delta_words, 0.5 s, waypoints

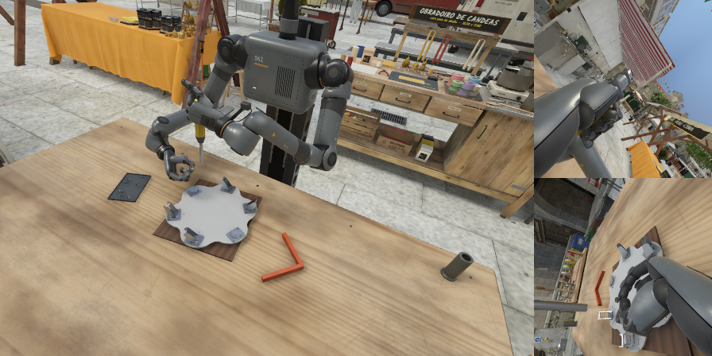R -198 582 717, 98 -4 -21, -17 45 -88, 0, tips 18 41 107, 25 53 108, 6 44 68, -13 41 61. L -178 319 770, -30 -16 94, 93 15 33, 0, tips 70 -93 79, 24 -38 72, 6 -38 70, -13 -34 66. Camera 690, 7 63 77, 99 -11 0

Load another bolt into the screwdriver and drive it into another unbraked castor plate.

R right 36 up 20 near 6 tipnear 1 cw 3 tipright 3t501503499i500497498m500500499r500500499 L right 0 tipaway 0t497499500i500499496m500498494r500497495
